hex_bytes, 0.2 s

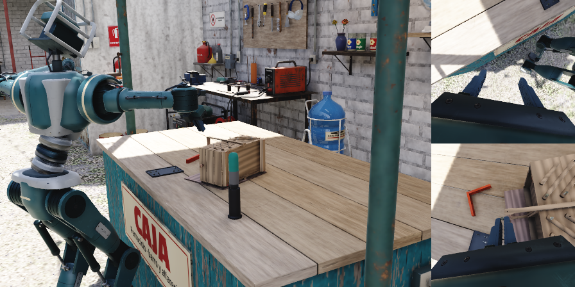R -75 396 1881, 34 83 44, 79 0 -61, 6. L -658 326 2193, 33 94 -9, -26 0 -96, 69. Base. Camera 599, -1 24 97, 100 3 0

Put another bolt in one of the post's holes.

7F986A8417A08B9875FFA8008008008008008005E5800800800
